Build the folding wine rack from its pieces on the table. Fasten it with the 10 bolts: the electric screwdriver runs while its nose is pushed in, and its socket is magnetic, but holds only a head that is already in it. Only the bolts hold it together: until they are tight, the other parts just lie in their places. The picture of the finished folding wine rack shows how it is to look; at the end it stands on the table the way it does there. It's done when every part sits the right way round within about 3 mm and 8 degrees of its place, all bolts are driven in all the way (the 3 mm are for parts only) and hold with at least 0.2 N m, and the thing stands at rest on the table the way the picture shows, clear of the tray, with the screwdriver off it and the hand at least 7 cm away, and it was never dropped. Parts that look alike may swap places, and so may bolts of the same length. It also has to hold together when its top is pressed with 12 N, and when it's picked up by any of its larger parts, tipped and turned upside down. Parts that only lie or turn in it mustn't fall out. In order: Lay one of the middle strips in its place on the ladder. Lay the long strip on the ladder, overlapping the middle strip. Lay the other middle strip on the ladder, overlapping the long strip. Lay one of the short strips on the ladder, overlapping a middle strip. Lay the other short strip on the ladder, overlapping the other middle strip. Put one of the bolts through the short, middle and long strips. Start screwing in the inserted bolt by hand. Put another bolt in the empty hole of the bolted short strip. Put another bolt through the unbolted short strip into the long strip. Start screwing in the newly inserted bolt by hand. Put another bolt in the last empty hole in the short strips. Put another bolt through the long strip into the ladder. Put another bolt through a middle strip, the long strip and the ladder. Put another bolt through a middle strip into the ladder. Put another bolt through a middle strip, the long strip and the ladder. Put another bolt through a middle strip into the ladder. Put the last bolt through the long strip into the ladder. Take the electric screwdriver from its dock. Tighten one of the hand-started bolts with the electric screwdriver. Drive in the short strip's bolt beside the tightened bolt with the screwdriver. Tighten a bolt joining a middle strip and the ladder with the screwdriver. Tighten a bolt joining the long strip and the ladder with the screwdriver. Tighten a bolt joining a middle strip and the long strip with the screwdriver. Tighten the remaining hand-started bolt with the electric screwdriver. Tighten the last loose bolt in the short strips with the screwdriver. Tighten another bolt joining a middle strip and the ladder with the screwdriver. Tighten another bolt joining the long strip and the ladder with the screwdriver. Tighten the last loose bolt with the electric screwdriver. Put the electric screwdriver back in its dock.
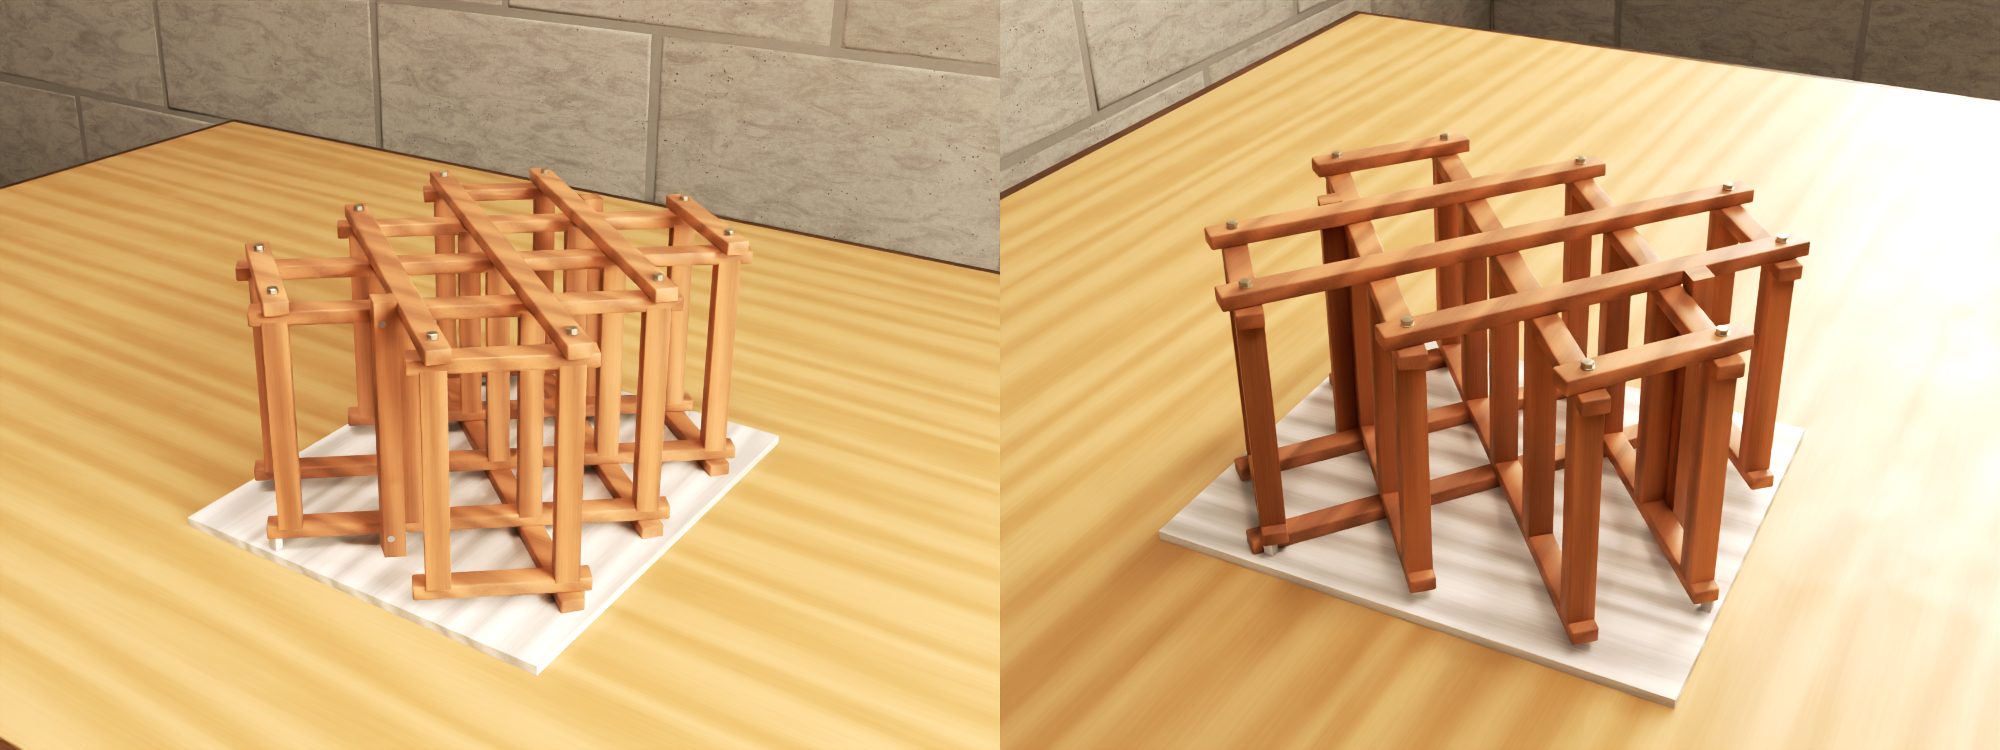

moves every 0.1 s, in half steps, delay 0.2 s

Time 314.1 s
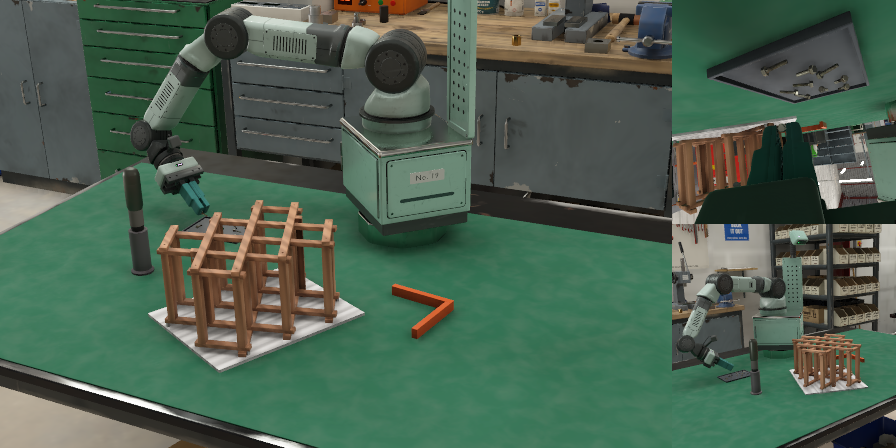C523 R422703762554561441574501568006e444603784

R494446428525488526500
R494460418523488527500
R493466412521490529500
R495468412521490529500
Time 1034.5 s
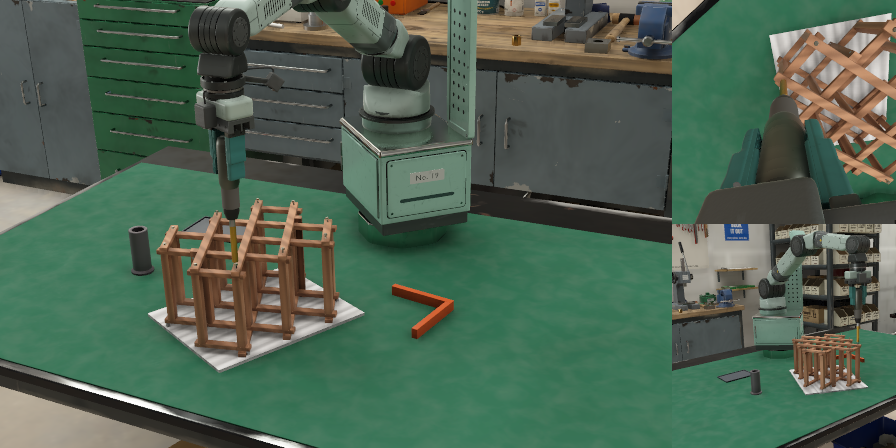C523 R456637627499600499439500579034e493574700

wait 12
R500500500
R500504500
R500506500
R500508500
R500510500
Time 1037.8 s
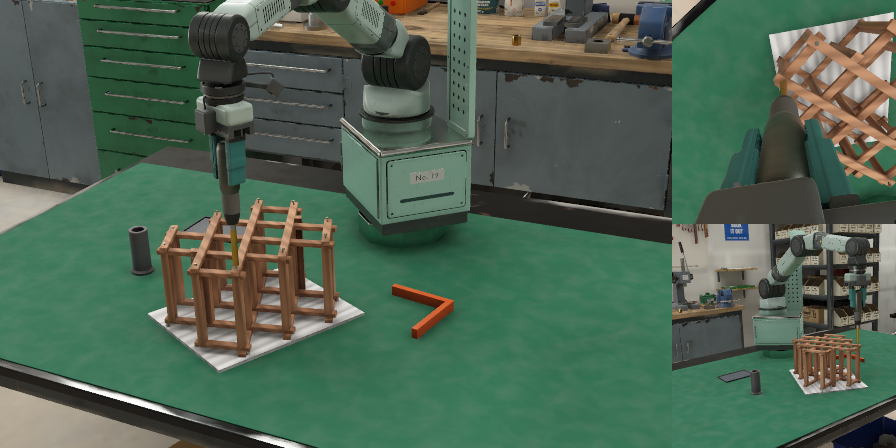C523 R455639627499600499439500579034e493574700

hold
hold
hold
hold
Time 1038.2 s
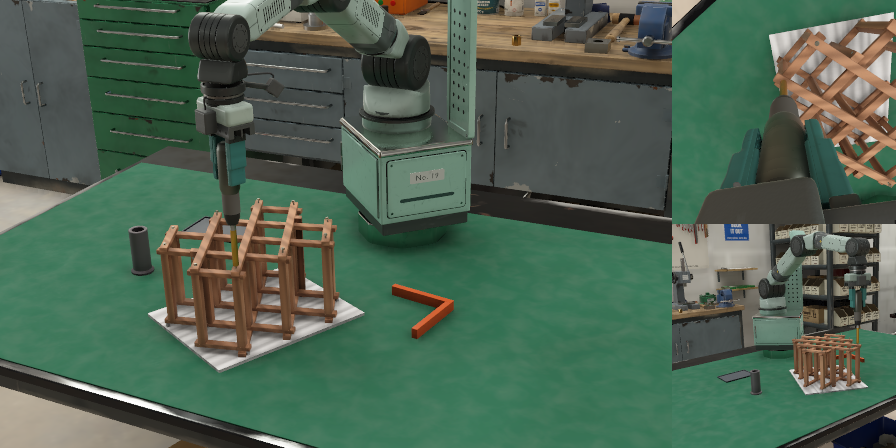C523 R456639627499600499439500579034e493574700

hold
hold
R500508500
hold
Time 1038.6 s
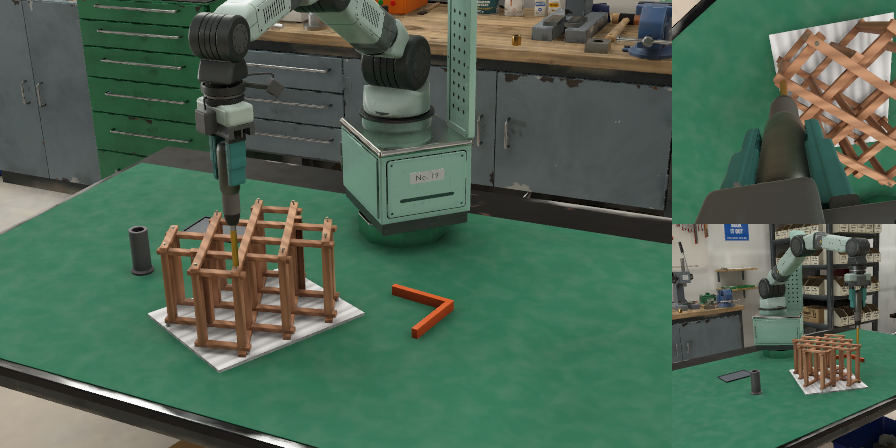C523 R456639627499600499439500579034e493574700

hold
hold
hold
hold
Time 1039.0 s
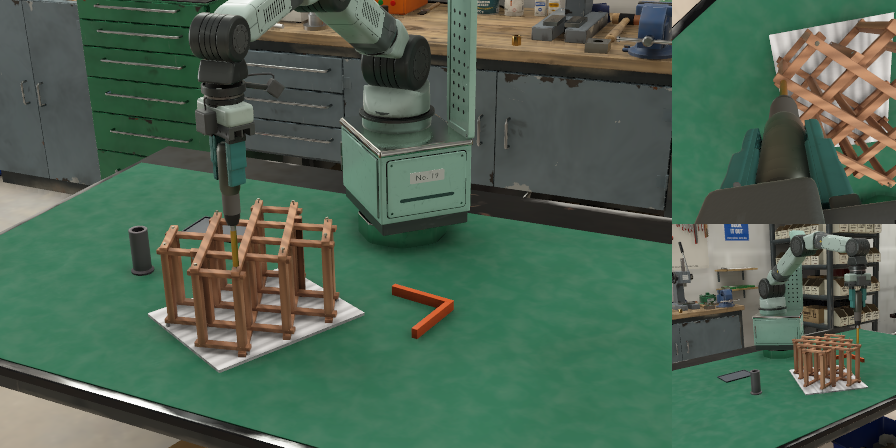C523 R456639627499600499439500579034e493574700

R500508500
hold
hold
hold
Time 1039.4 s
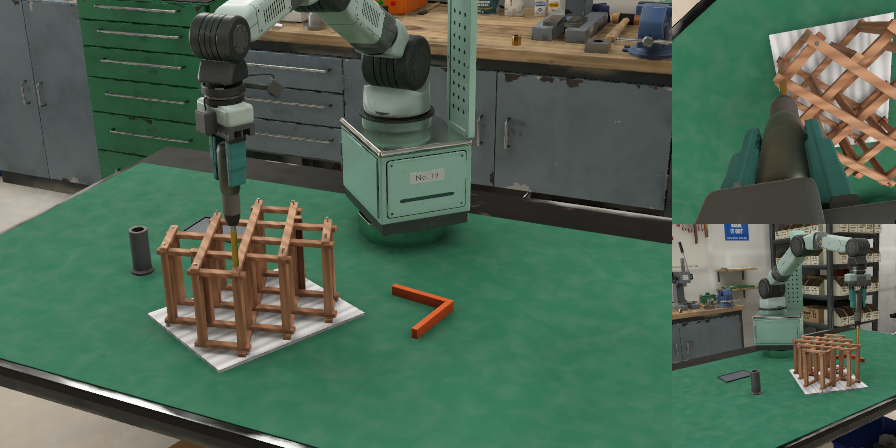C523 R456639627499600499439500579034e493574700

hold
hold
R498508500
hold
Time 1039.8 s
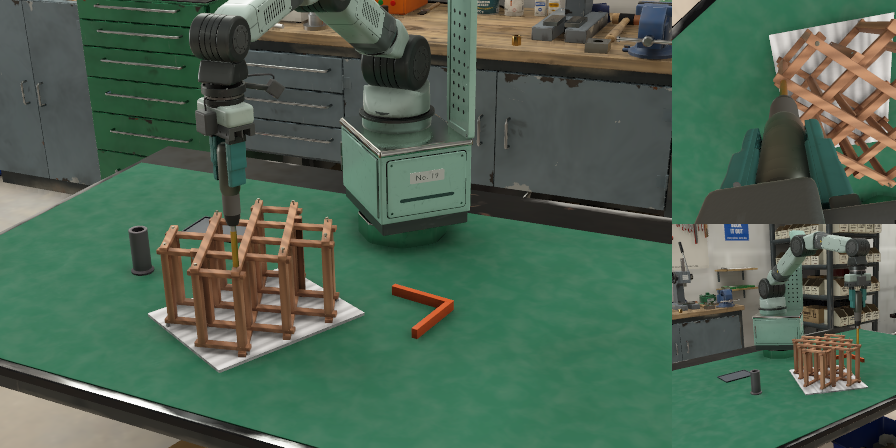C523 R456639627499600499439500579034e493574700

hold
R500508500
hold
hold
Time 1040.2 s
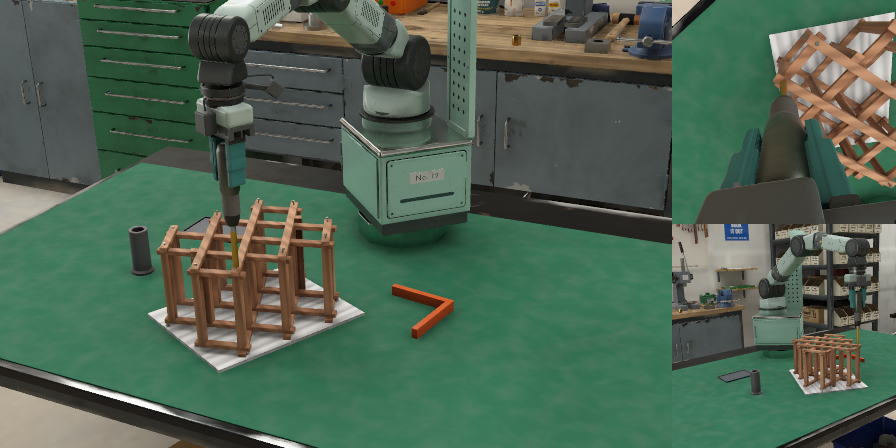C523 R455640627499600499439500579034e493574700

hold
hold
hold
R500508500
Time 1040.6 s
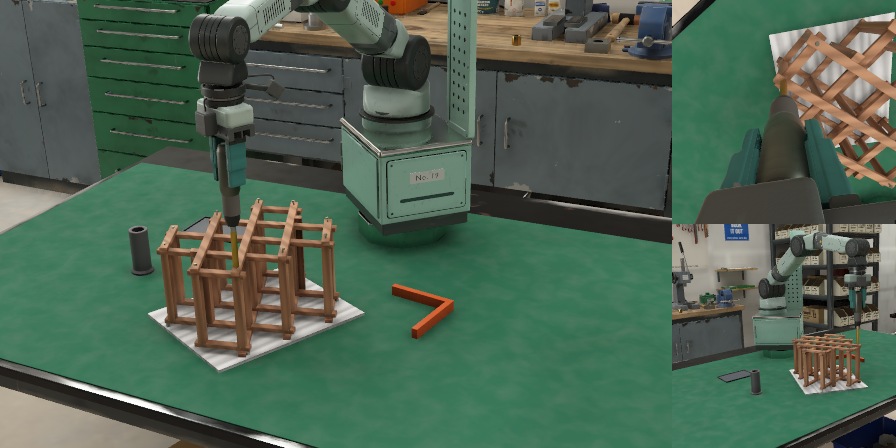C523 R456640627499600499439500579034e493574700

hold
hold
hold
hold
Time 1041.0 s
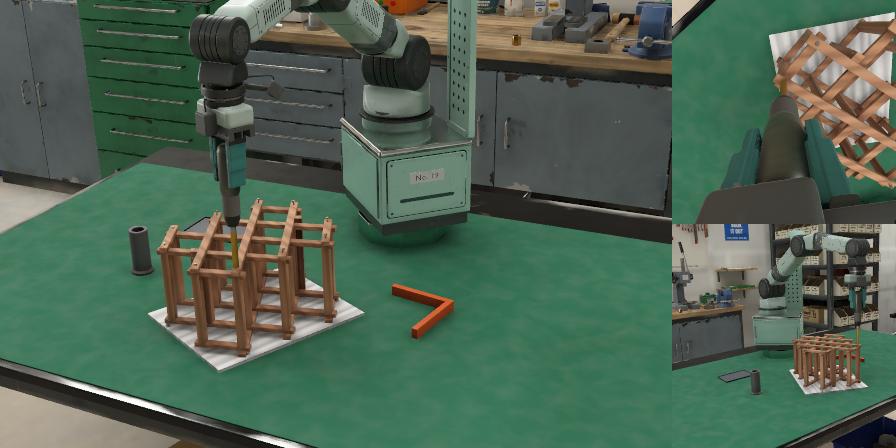C523 R456640627499600499439500579034e493574700

R500508500
hold
hold
hold
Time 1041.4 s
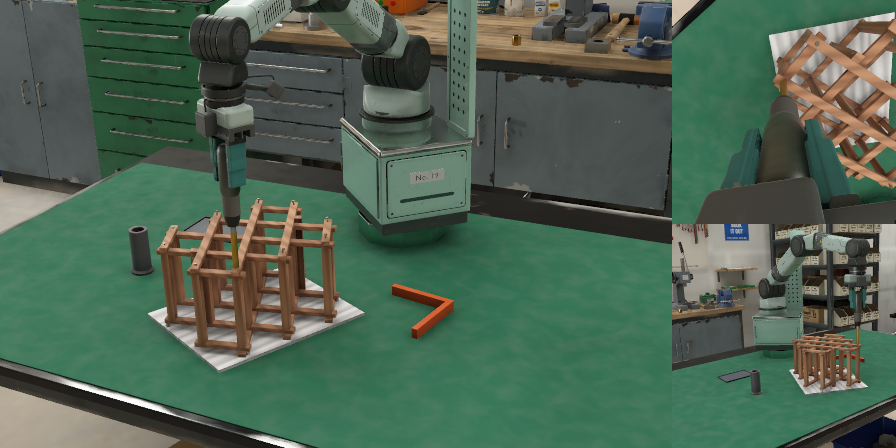C523 R456640627499600499439500579034e493574700

R500508500
hold
hold
hold
